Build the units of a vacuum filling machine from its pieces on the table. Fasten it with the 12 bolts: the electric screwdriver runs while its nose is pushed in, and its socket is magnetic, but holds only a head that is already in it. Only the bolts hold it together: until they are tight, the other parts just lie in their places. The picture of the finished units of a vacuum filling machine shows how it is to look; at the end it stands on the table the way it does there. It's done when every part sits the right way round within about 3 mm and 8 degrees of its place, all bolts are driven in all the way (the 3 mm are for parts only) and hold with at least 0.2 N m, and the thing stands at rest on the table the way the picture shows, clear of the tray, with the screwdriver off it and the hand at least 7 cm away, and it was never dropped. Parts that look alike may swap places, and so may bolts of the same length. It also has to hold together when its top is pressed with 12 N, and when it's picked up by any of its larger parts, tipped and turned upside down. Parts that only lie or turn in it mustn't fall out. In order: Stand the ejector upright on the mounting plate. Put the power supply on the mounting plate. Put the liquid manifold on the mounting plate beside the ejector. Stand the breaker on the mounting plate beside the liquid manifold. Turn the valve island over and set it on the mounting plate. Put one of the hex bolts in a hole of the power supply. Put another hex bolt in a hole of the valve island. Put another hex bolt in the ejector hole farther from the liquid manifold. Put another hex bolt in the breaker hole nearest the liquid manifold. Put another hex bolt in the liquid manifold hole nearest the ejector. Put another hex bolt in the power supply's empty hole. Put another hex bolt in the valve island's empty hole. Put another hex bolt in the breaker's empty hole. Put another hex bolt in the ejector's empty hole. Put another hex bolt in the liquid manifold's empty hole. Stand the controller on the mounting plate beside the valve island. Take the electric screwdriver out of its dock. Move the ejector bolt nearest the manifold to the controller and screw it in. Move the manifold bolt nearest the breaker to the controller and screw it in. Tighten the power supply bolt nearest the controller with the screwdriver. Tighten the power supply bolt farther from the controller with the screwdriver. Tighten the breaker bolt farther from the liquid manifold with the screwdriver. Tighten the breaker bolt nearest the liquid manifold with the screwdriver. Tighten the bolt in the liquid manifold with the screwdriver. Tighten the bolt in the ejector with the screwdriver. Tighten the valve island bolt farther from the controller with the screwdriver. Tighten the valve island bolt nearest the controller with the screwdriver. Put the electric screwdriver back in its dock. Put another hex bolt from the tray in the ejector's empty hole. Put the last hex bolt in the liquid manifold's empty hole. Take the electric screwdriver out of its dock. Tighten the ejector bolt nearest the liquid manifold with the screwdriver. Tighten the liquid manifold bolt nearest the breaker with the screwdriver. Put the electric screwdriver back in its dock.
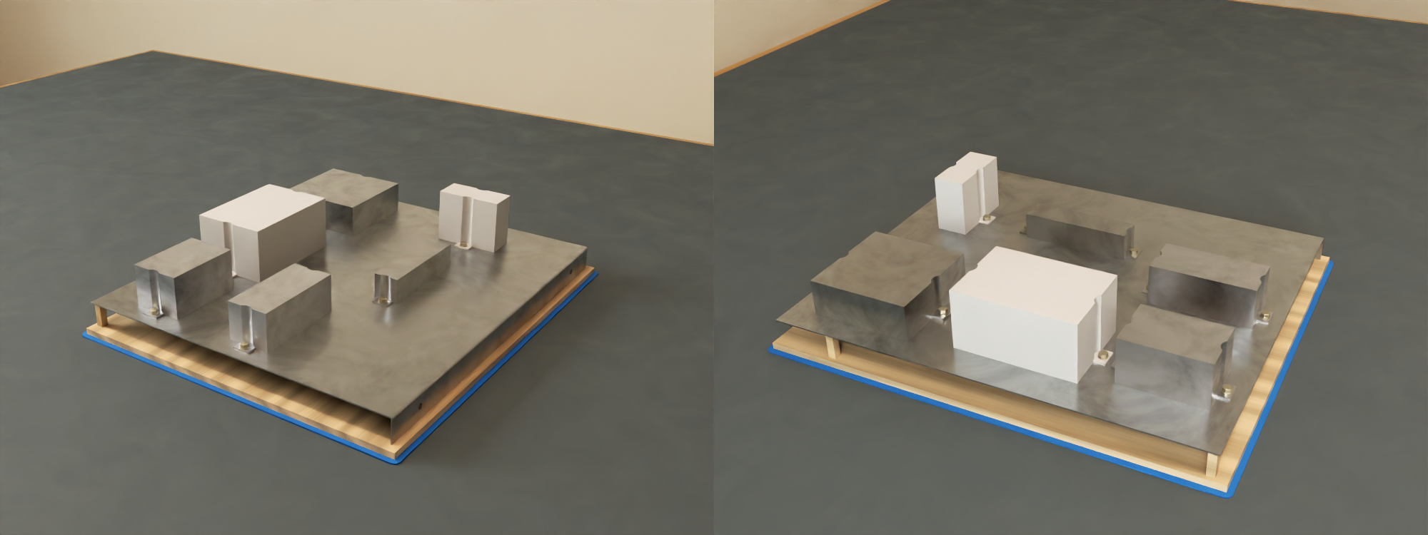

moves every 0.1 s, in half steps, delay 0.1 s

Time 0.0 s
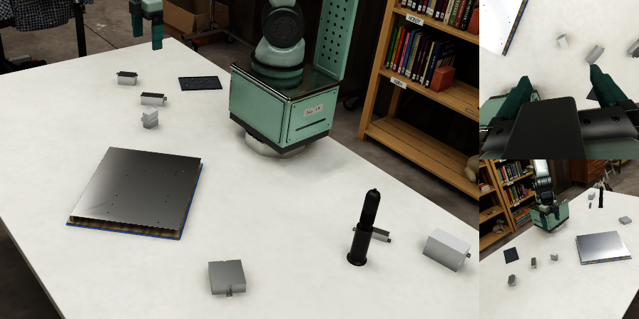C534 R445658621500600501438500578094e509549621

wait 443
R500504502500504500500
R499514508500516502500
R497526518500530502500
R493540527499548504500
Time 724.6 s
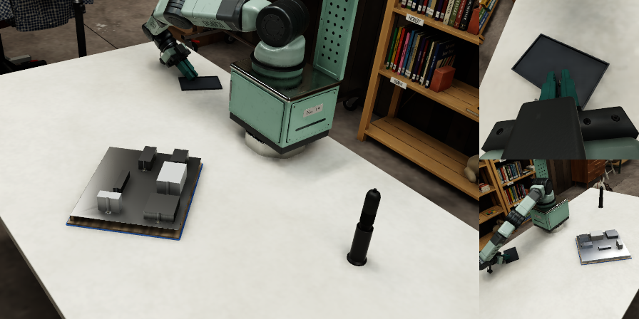C534 R475727708566557451440501420010e466650674

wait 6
R500500500500500500497
R500500500500500500507
hold
R500500500500500500497
hold
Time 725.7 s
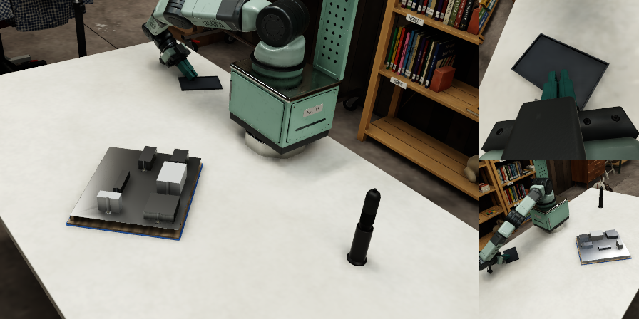C534 R475727708566557451440501420007e466650674

hold
R500500500500500500507
hold
hold
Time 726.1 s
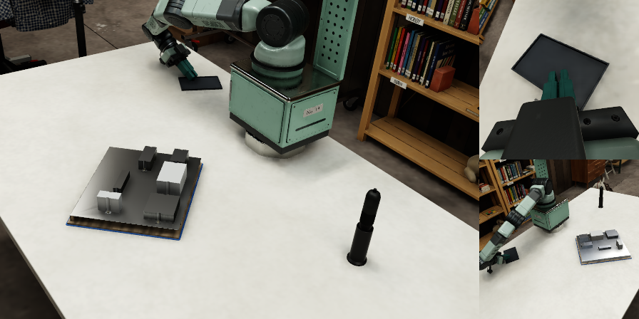C534 R475727708566557451440501420006e466650674

hold
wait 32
R500496500500500500504
R500482500
R499468496500496500500
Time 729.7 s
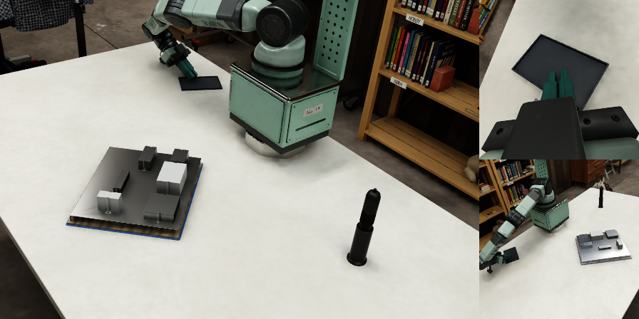C534 R475725708566557451440501420006e465649674

R495460481502484502500
R492462464503470507500
R490476443502452511500
R486490429502438513500
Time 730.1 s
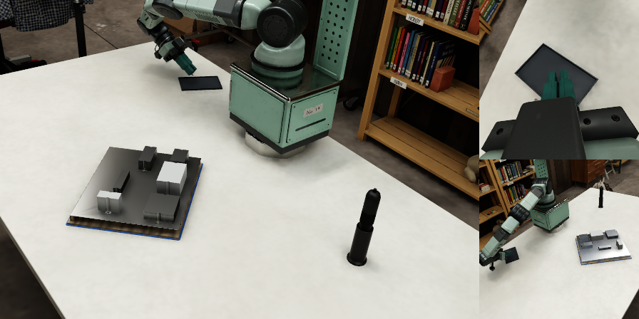C534 R473718700571561466458499409006e455636658

R481498424504432513500
R476500427504432513500
R472500430500434512500
R469498434498434514500
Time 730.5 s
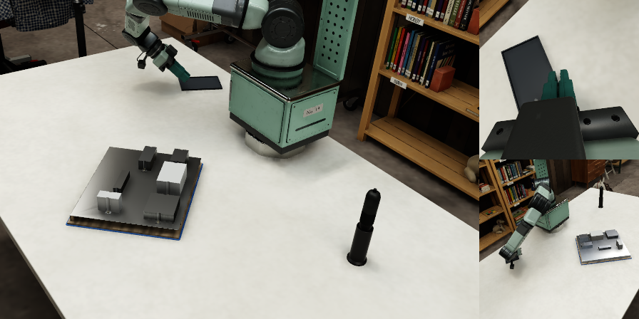C534 R468718685572569505507499400006e448623626

R464498439496434513500
R460500440496432513500
R459500444494436513500
R457498442492434513500
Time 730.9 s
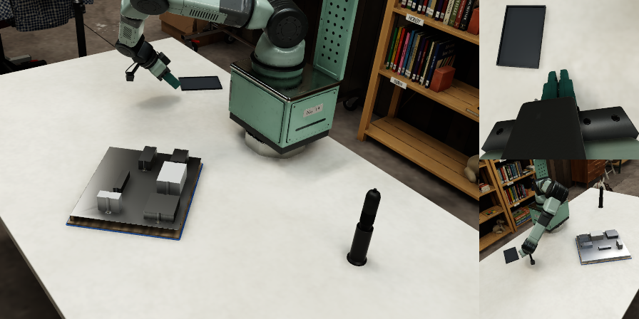C534 R459718672554577534555498417006e452613602

R461498443490434510500
R464500439490434508500
R466500437488434508500
R467498435487434506500
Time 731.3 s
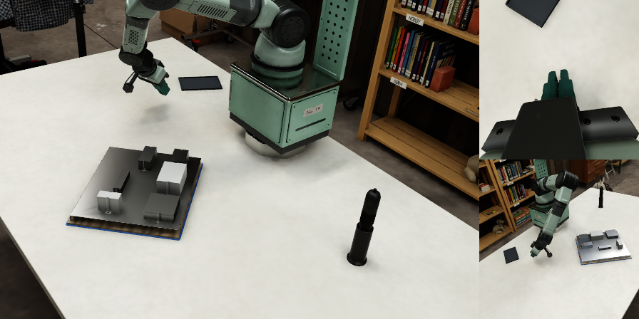C534 R451718659527583549589498454006e459603588

R469498432485436504500
R473500430485436504500
R476500429486434502500
R478498427486434500500
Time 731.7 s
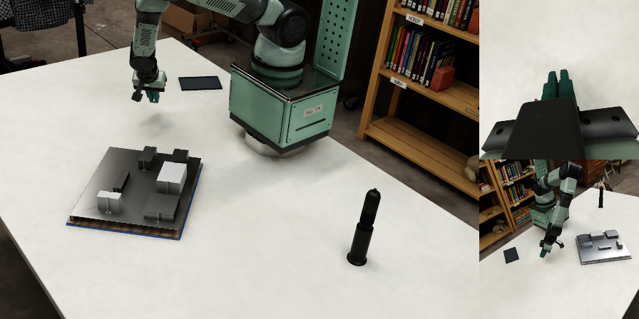C534 R445717643501589546600498502006e466595583

R483498424486434498500
R487498425484436497500
R489498421485434495500
R491498423487436492500
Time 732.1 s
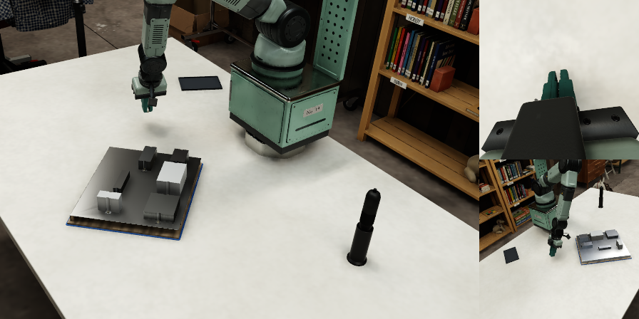C534 R442717626483593532587498550006e471587583

R491498421490434490500
R493498422490434490500
R495498422490434488500
R493498422492434488500
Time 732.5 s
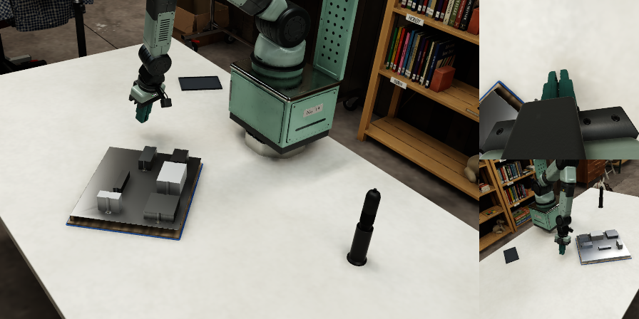C534 R440716609479597515552498586006e473582587

R494498420494434487500
R494498416495434485500
R495498414496436485500
R491498411498436486500e477506551
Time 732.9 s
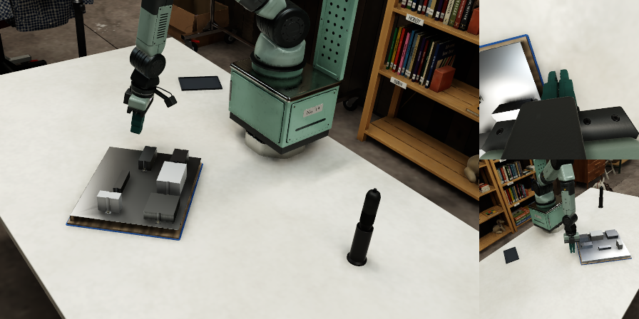C534 R439716591485599502504498600006e471580594

R490496407500434486500
R488496407502434486500
R488496403504434487500
R490498403504436487500
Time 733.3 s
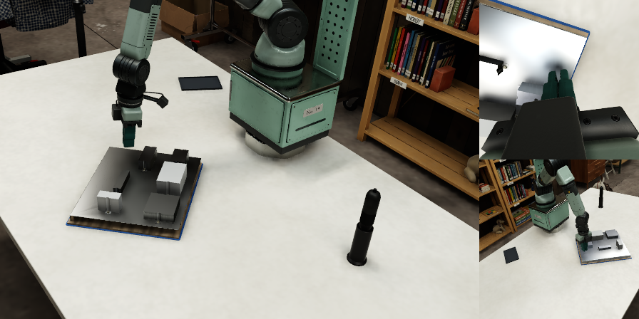C534 R436715571495600500455498589006e464586602

R495498400506436489500
R499498400508436491500
R502498397510436492500
R503498399510438492500
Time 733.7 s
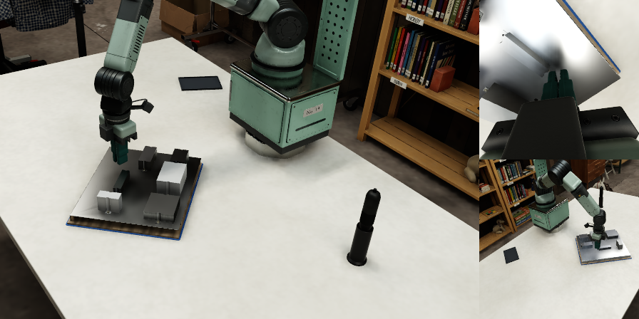C534 R435715549502600505419499558006e460597595

R505496399511440494500
R507500402511442496500e504560432
R505514422509454495500
R503528448505466497500
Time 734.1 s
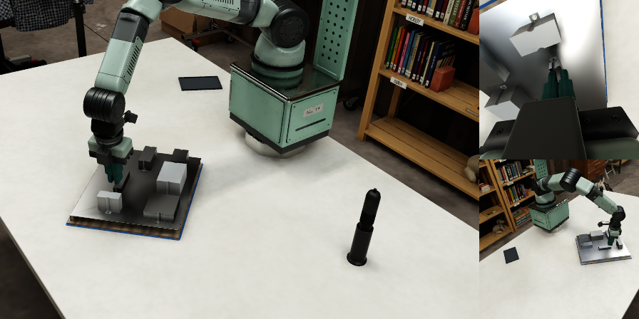C534 R436715529503599514402500521006e460609582

R502532476502482498500
R501528494500494500500
R500516502
hold
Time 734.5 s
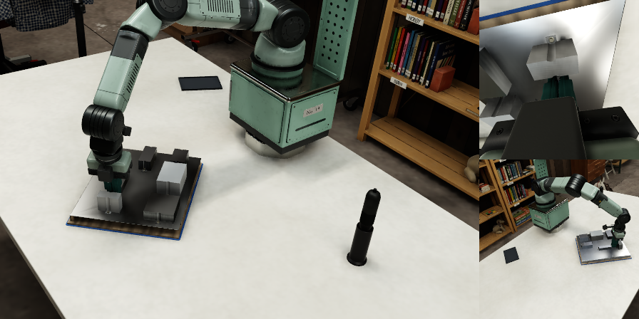C534 R436721526502599516401500513006e460615578

R500500500500500500500
R500500500
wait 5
R500502502
R501504504
R501506506
R499506504
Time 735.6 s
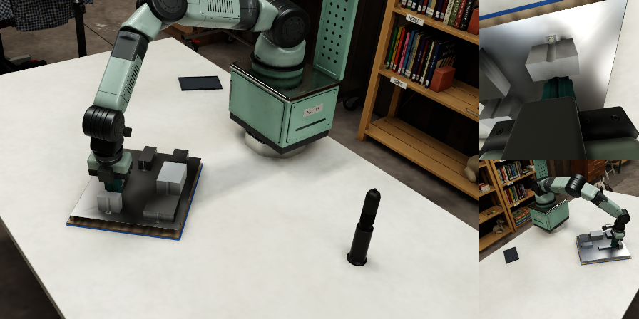C534 R436721527502599515401500513006e460615578

hold
R500502500
hold
hold
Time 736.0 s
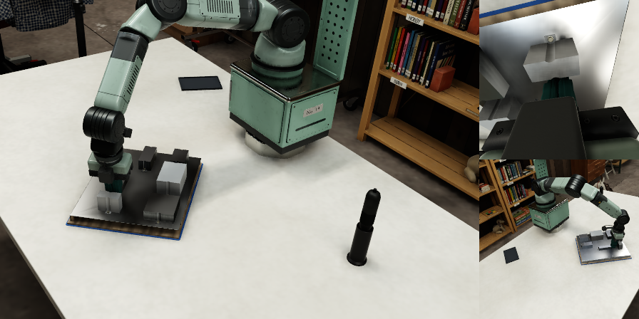C534 R436722527502599516401500513006e460615578

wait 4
R500502500
hold
R500502500
R500504500
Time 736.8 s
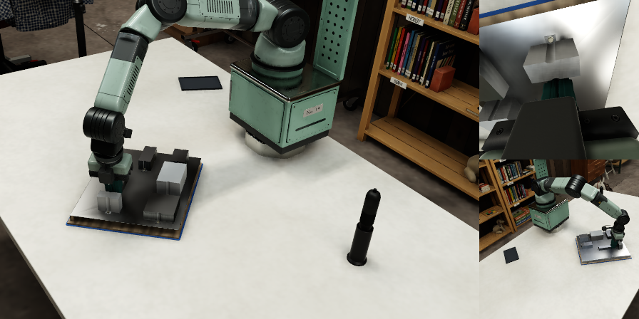C534 R436722527502599516401500513006e460616578

hold
R502504500502500500500
hold
hold
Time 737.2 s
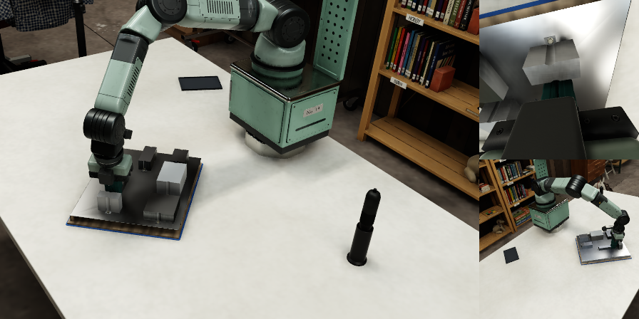C534 R436723527502599516401500512006e460616578

R502502500
R502504500
hold
hold
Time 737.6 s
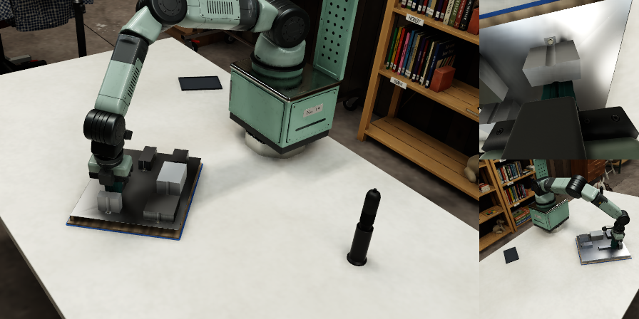C534 R436723527502599516401500513006e460616577

hold
R502504500
hold
R502502502
hold
R502502502500500500500
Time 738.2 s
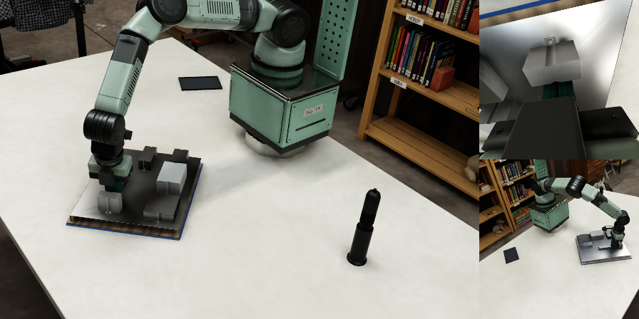C534 R436723527502599516401500512006e460616578

hold
hold
hold
hold
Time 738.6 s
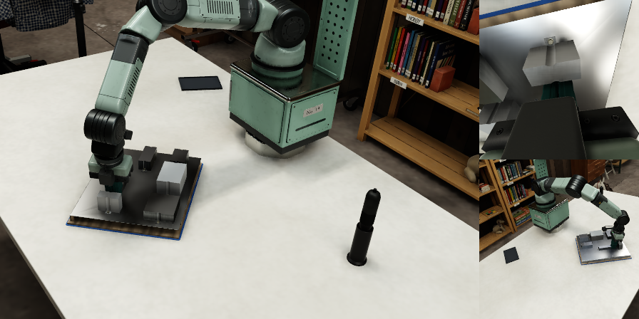C534 R436723527502599516401500512006e460616578

hold
hold
hold
hold
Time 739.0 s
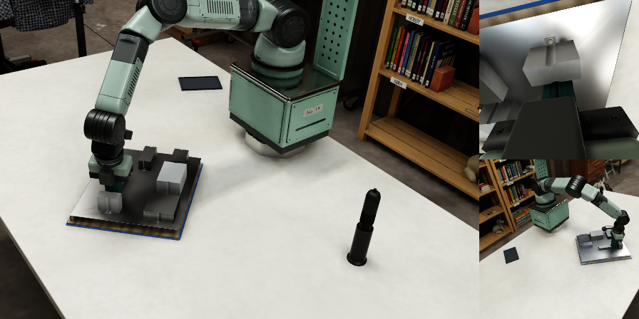C534 R436723527502599516401500512006e460616578

R500502500500500500514
R500502500500500500504
hold
hold
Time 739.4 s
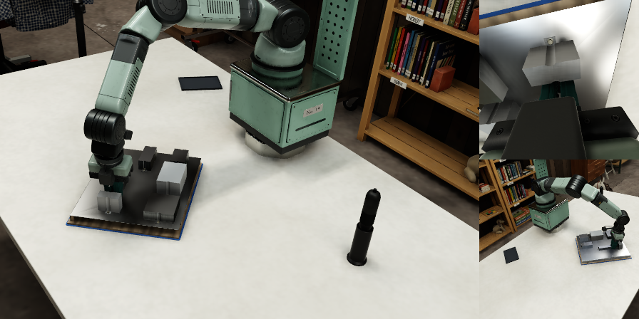C534 R436723527502599516401500512011e460616578

hold
hold
hold
hold
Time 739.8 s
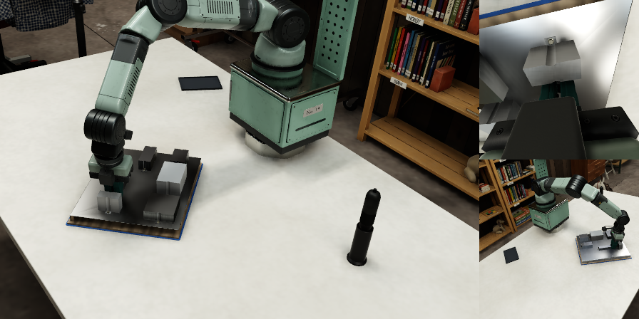C534 R436723527502599516401500512010e460616578

hold
hold
hold
hold
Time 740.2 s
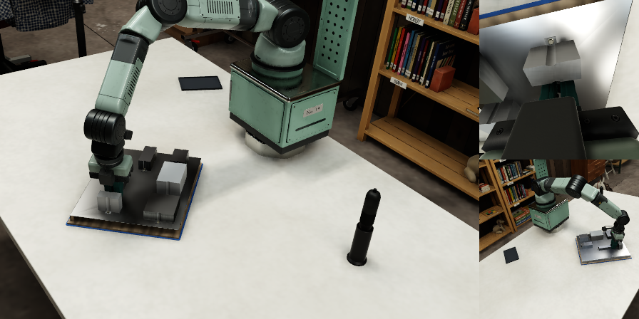C534 R436723527502599516401500512010e460616578

hold
hold
hold
hold
hold
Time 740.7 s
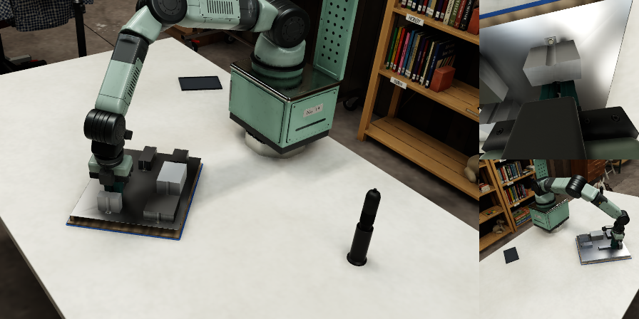C534 R436723527502599516401500512010e460616578

hold
hold
hold
hold
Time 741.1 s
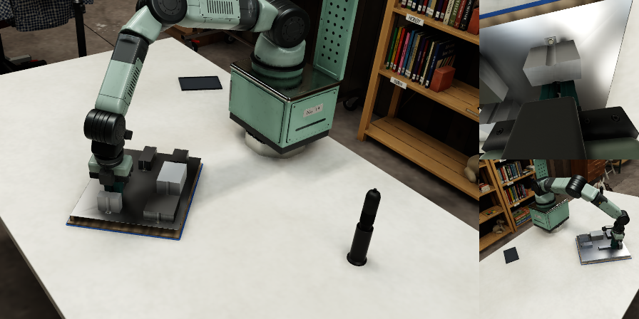C534 R436723527502599516401500512010e460616578

hold
hold
hold
hold
